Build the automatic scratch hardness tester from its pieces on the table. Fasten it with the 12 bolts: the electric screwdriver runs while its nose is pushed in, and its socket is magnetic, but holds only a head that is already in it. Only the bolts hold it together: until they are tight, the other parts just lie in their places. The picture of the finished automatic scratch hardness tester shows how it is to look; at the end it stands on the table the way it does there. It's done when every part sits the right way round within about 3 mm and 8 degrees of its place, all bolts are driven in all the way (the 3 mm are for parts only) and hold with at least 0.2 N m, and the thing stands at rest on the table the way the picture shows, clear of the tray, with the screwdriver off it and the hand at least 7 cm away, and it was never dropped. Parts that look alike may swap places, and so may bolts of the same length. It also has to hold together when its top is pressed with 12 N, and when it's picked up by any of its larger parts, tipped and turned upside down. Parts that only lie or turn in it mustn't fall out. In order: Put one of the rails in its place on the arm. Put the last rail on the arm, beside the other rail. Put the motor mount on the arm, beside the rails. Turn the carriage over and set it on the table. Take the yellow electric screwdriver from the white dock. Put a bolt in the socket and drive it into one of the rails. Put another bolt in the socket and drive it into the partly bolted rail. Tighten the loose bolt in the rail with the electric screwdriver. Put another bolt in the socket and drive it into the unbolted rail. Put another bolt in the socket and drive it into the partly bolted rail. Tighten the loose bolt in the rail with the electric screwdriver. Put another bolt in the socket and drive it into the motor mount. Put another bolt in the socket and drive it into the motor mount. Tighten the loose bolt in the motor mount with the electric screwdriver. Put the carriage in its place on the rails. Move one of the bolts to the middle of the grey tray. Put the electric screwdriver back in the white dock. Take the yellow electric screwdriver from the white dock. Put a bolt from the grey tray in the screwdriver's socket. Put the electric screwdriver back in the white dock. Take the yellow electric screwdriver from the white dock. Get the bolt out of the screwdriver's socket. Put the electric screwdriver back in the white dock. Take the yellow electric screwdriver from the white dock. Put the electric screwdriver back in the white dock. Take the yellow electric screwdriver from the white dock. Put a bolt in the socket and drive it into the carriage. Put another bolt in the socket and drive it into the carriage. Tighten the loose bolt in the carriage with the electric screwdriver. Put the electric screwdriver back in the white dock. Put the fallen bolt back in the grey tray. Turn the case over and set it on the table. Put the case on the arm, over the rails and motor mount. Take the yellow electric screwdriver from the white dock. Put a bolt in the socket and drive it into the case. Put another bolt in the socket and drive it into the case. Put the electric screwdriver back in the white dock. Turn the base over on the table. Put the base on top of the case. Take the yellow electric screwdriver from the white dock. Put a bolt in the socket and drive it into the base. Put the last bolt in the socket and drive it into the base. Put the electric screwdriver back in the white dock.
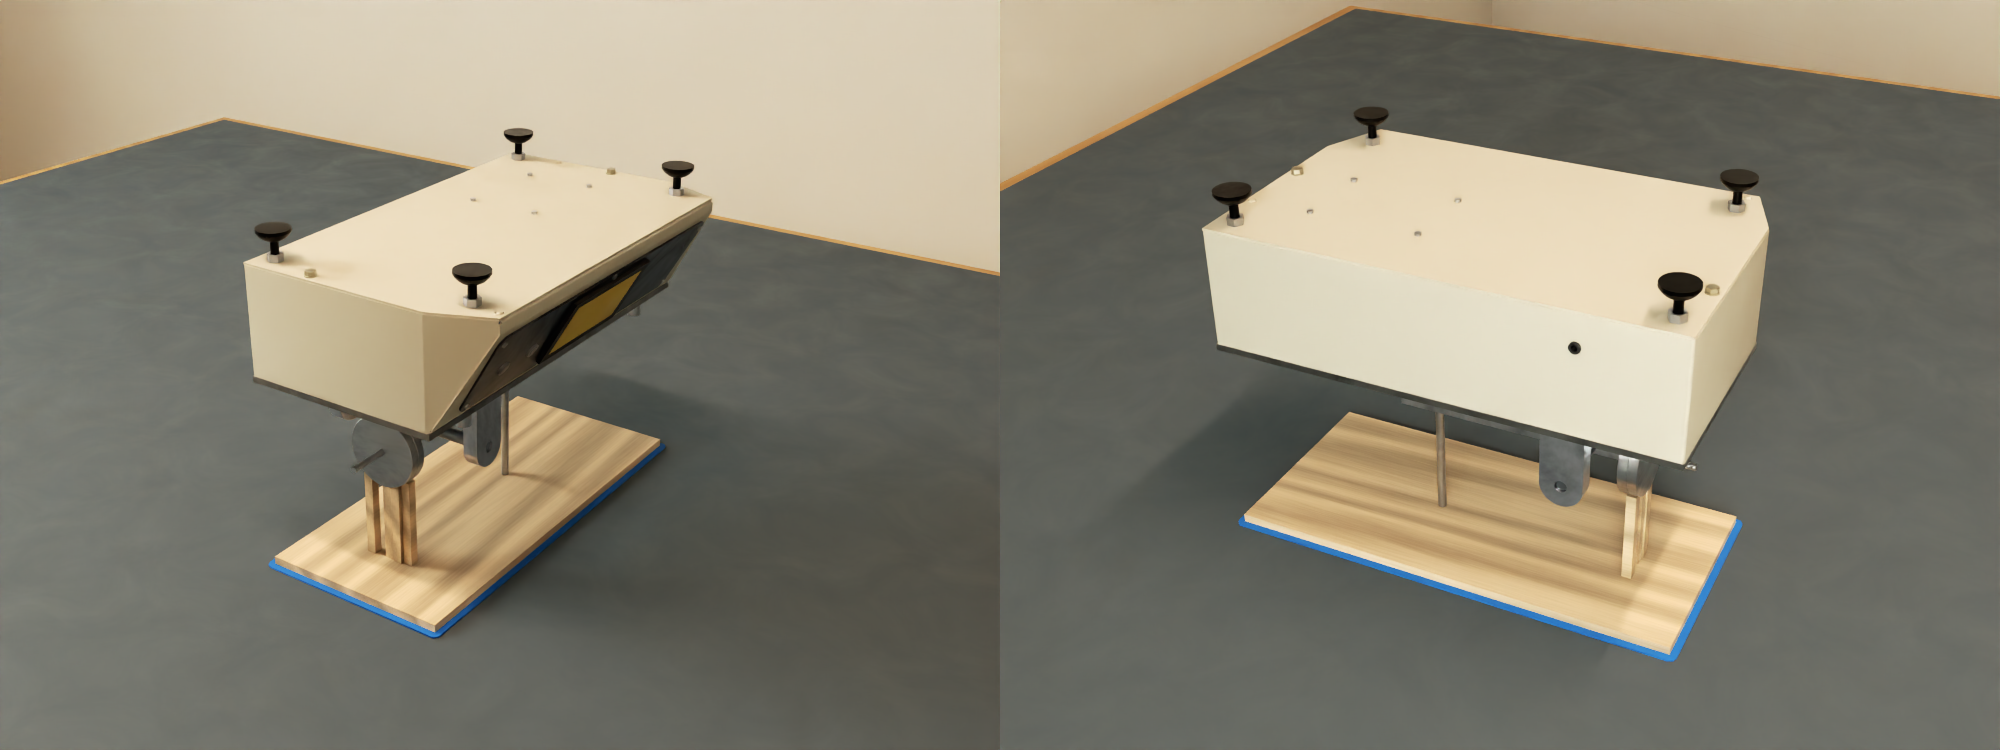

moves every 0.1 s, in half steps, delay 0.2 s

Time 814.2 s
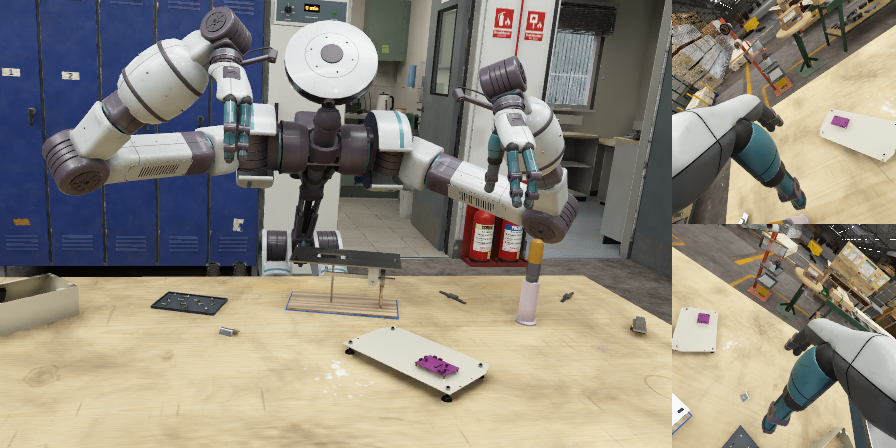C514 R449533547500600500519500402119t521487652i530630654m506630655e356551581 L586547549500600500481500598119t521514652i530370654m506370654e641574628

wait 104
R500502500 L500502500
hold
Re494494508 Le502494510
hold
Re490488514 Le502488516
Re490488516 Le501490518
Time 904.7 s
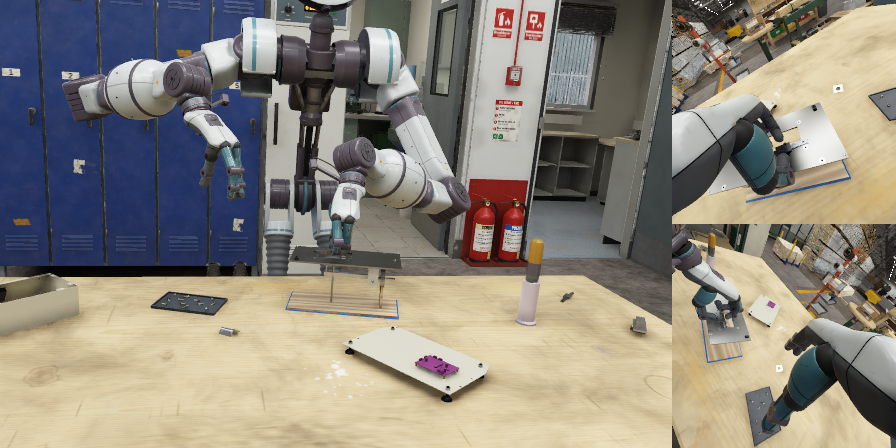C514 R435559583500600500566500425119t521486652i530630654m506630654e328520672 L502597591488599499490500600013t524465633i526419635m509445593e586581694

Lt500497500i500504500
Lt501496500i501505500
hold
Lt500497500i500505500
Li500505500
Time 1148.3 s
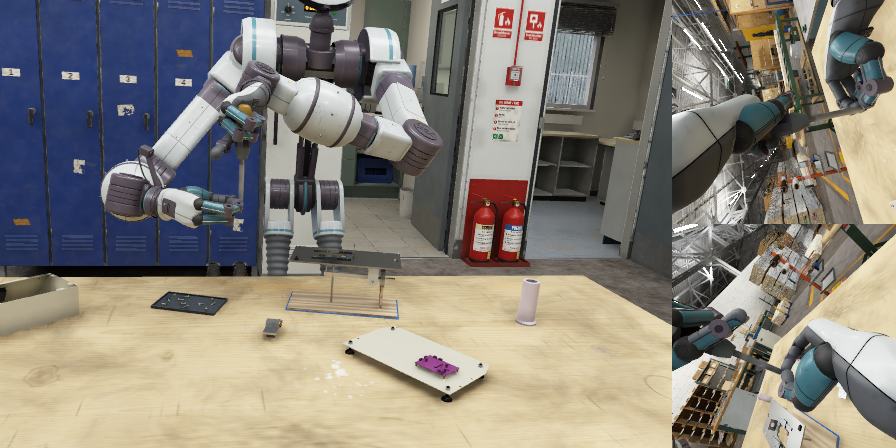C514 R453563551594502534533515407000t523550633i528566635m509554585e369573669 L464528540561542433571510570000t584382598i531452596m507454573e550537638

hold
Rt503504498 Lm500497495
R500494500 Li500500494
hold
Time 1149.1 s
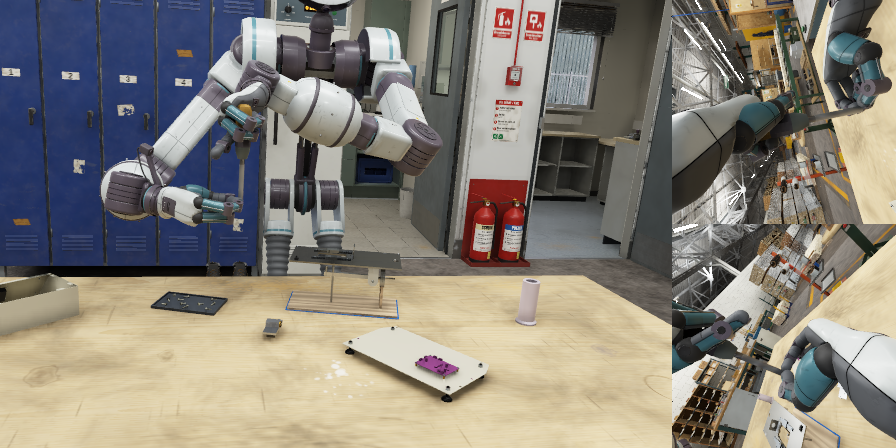C514 R453562551594502534533515407000t522550633i528566635m509554586e369572668 L464528540560542433571510570000t584382598i531453595m508455572e550537638

Li501500493
Re550536504
hold
hold
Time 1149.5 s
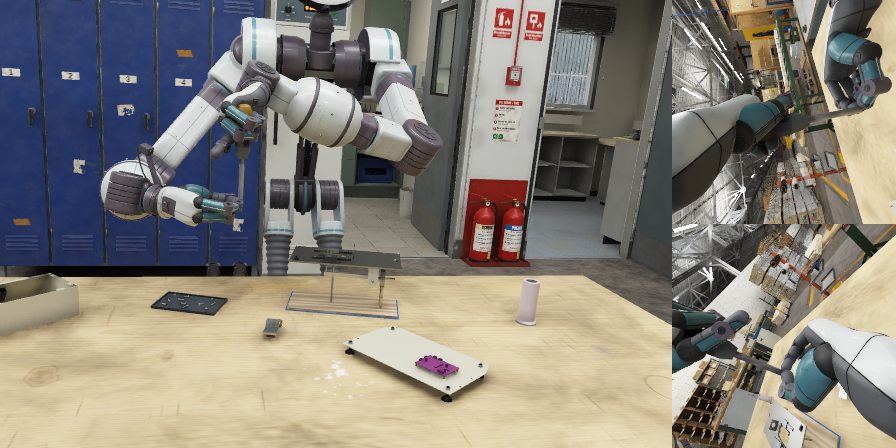C514 R453562551594502534533515407000t522550633i528566635m509554586e369572668 L464528540560543433571510570000t584382598i531453595m508455572e550537638

hold
hold
hold
R502502500m500500499
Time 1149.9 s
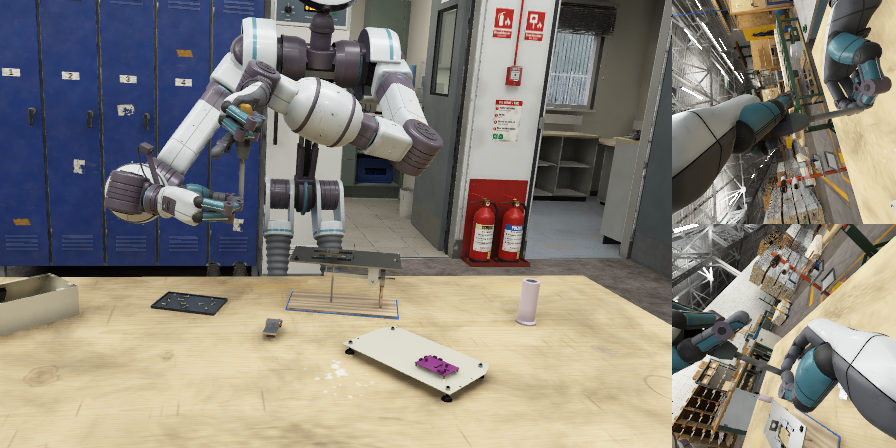C514 R453562551594502534533515407000t522550633i528566635m509554586e375577669 L464527540560543433571510570000t584382598i531454594m508455572e550537637

R504508501m500500498
R504518501m500500497
R504524501i500497499
R504532501t502503499
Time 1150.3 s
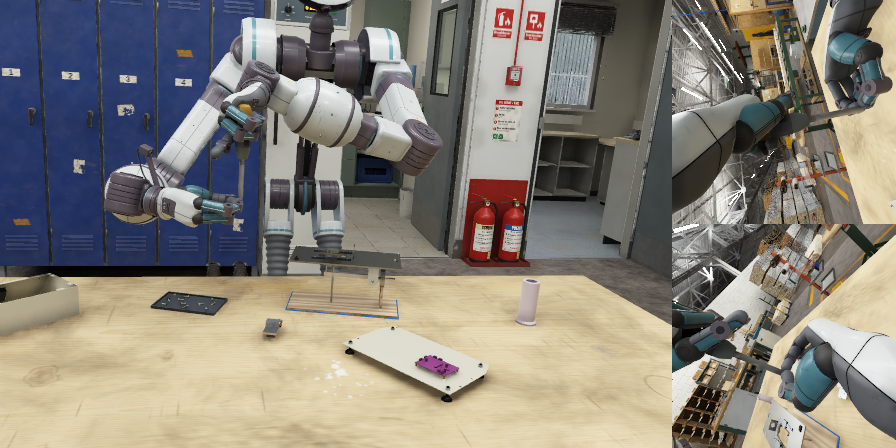C514 R453563551594502534533515407000t522550633i528566635m509554585e376577669 L464528540561542433571510570000t584382598i531454594m508455572e550537638

R502534500
R500528500t499502499i500499500m500500502
R498514500t499501499
Rm500500503
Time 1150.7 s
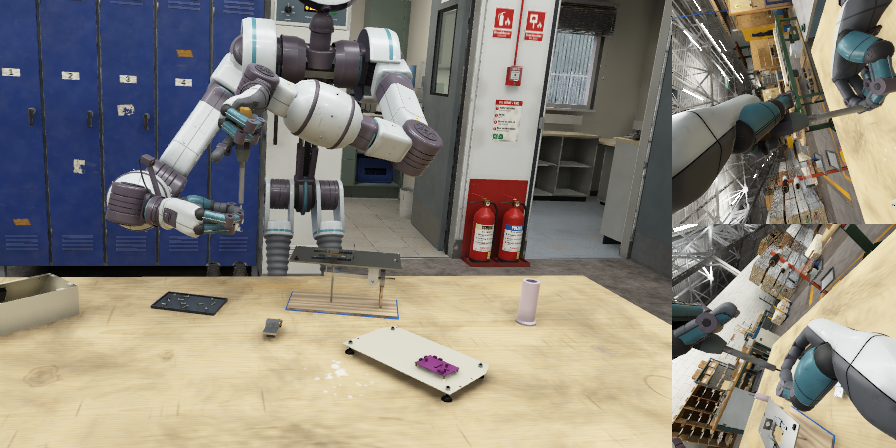C514 R453568551594502534533514407000t525550633i528565635m509554583e378579670 L464529540561541432571510570000t584382598i531454594m508455572e550537638

hold
hold
Rm500500501
hold
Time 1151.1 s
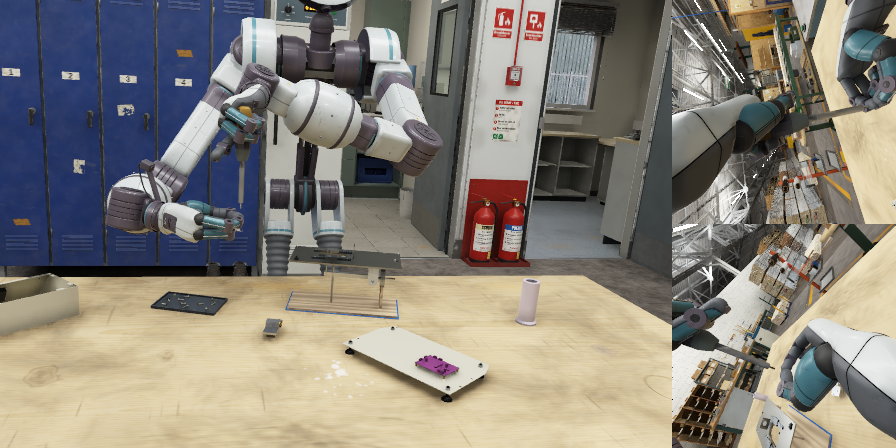C514 R453570551594502534533514407000t525550633i528565635m509554586e378579670 L464528540561541432571510570000t584382598i531454594m508455572e550537638

hold
hold
hold
hold
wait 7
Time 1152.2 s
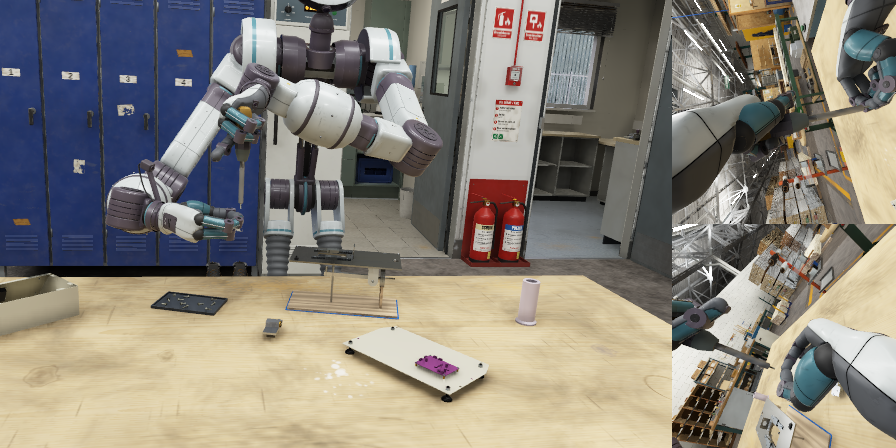C514 R453570551594502534533515407000t525550633i528565635m509554586e378579670 L464528540561541432571510570000t584382598i531454594m508455572e550537638

hold
hold
hold
hold
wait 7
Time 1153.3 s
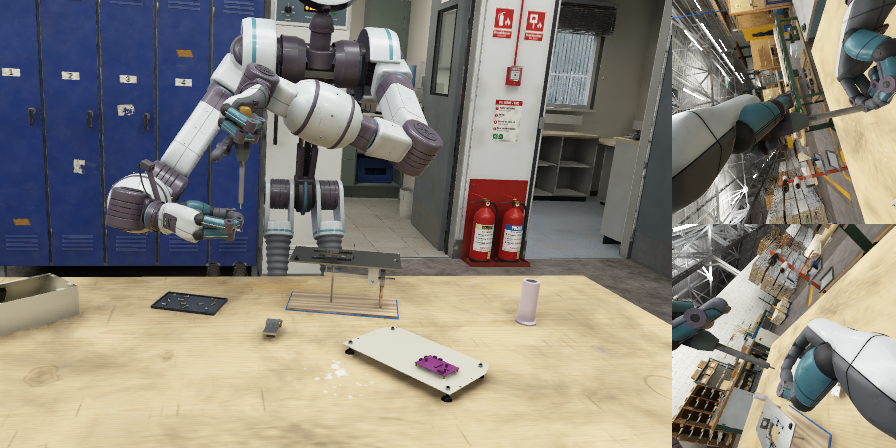C514 R453570551594502534533515407000t525550633i528565635m509554586e378579670 L464528540561541432571510570000t584382598i531454594m508455572e550537638

hold
hold
hold
hold
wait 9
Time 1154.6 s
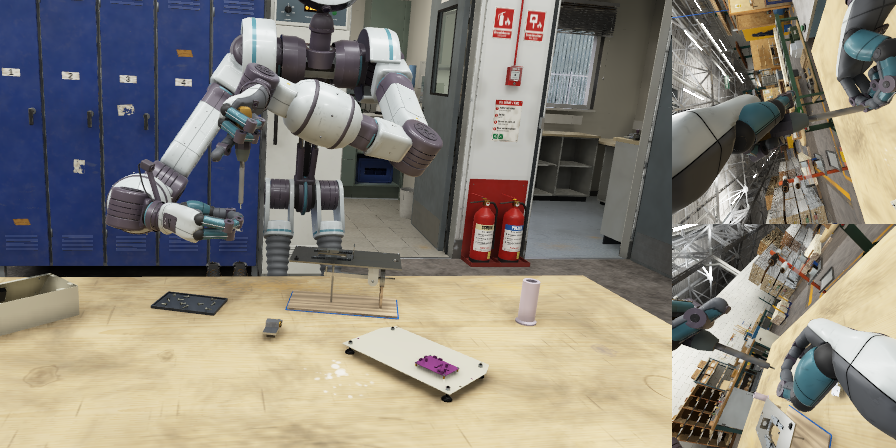C514 R453570551594502534533515407000t525550633i528565635m509554586e378579670 L464528540561541432571510570000t584382598i531454594m508455572e550537638

hold
hold
hold
hold
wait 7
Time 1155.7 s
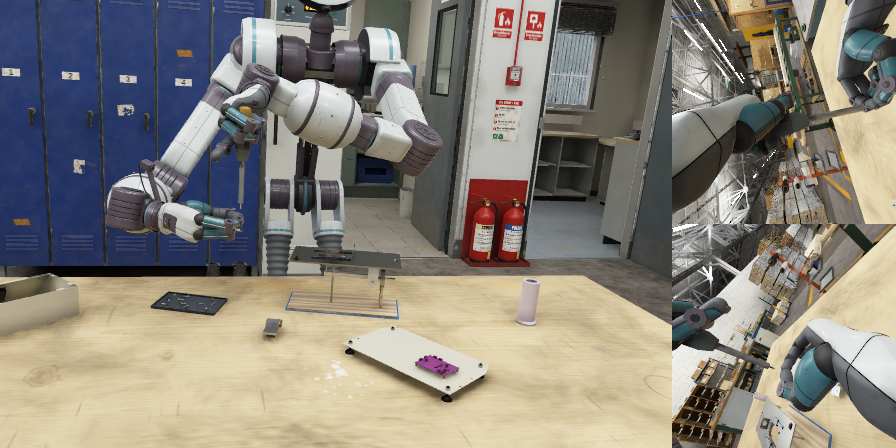C514 R453570551594502534533515407000t525550633i528565635m509554586e378579670 L464528540561541432571510570000t584382598i531454594m508455572e550537638

hold
hold
hold
hold
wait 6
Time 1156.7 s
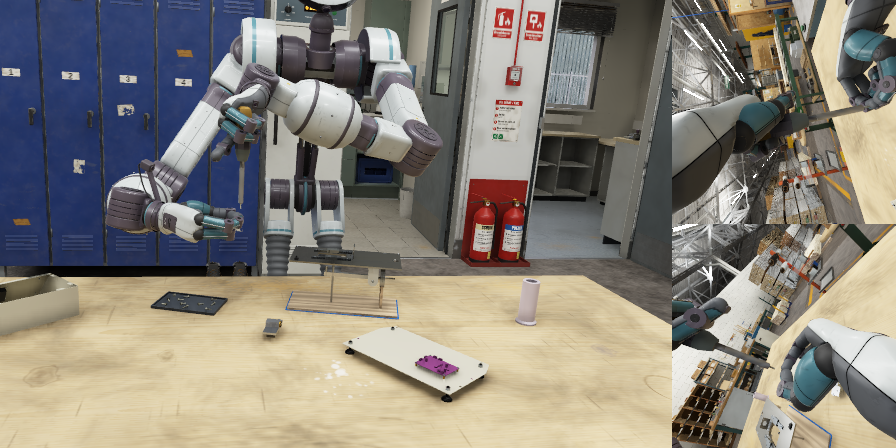C514 R453570551594502534533515407000t525550633i528565635m509554586e378579670 L464528540561541432571510570000t584382598i531454594m508455572e550537638

hold
hold
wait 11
R495504503497498506500m500500501 L505502507
R489512506495496513500t500499500i500503500m500500503 L511506514
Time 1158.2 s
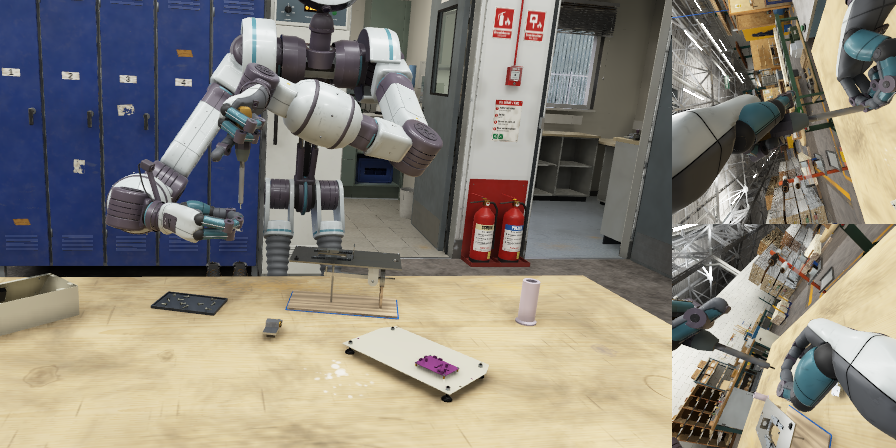C514 R453570551594502534533515407000t525550633i528565635m509554586e378579670 L464528540561541432571510570000t584382598i531454594m508455572e550537638

R478522510490490522500t499496500i499505500 L523514527
R469534514483484535500i499506500m500500503 L533520539
R462544519479478545500t500497500m500500503 L545528552
R457548522474476550500 L554532559500498500500e561528532
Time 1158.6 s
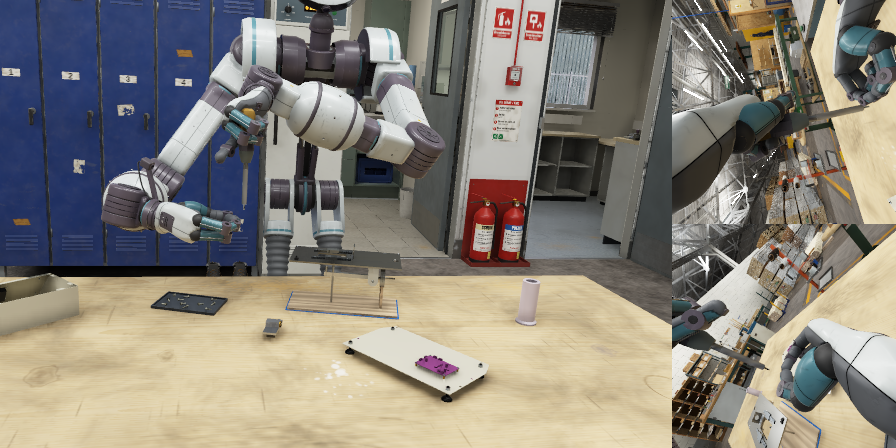C514 R450573552592512537535514407000t524549633i528567635m509554589e375577669 L466530543561541432571510570000t584382598i531454594m508455572e553539639

R456552526472476552500m500500503 L559534562
R456552528468476551500 L557534562
R455552530466476548500 L555536564
R455550530465476546500 L557534564e563526543
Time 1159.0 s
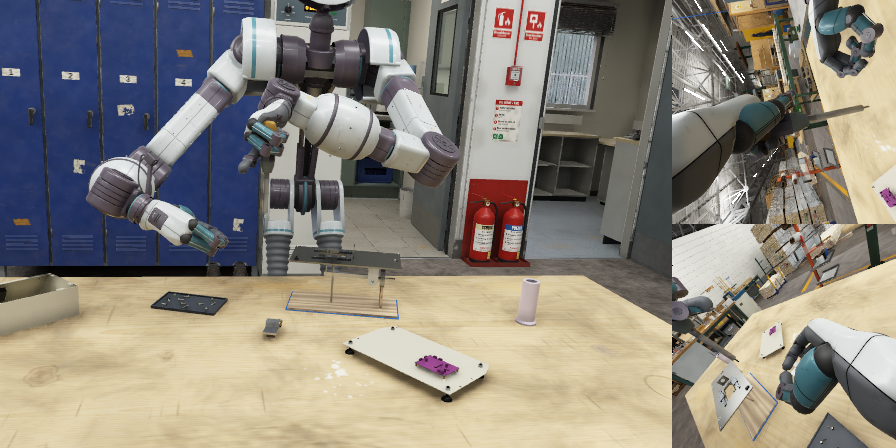C514 R441585557575548545546511412000t524546633i527571635m509554592e365568666 L477536555561541432571510570000t584382598i531454594m508455572e566545646

R457550530463476544500 L559532562
R459552533461474543500 L560532560502498500500
R459554533459474541500 L558536560
R459554533458474537500 L557536562e561516551
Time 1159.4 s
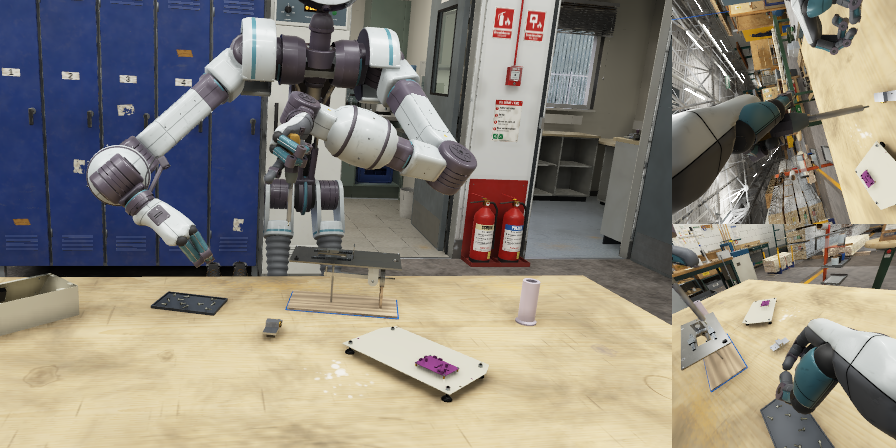C514 R430598563546580538557507418000t524546633i527571635m509554593e356563670 L489544568561541432571510570000t584382598i531454594m508455572e579551655

R461554531462472529500 L550536557
R464548528469470523500 L540536546
R470534521479472514500 L526534532
R481522513489476506500 L513528517
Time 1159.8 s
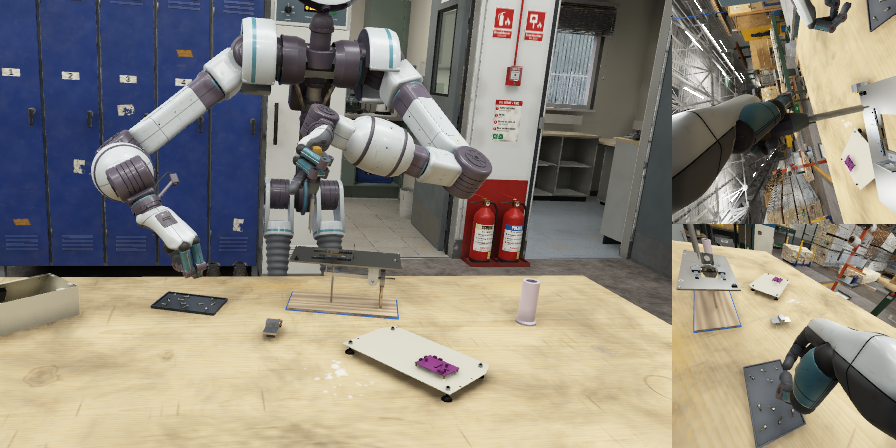C514 R421611569516597518571501430000t524546633i527571635m509554593e347560679 L501551581561541432571510570000t584382598i531454594m508455572e592555667

R489512506498484502500 L505518507
hold
hold
hold
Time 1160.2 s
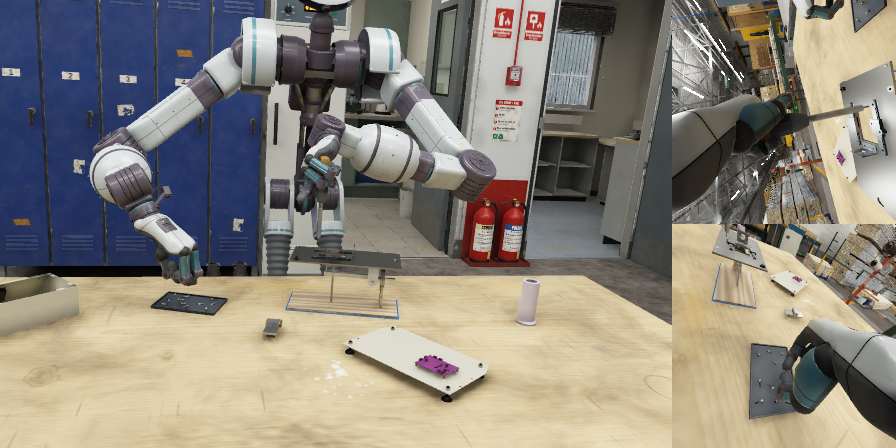C514 R416616572507599509582499443000t524546633i527571635m509554593e345559682 L505557586561541432571510570000t584382598i531454594m508455572e596558672

hold
hold
hold
hold
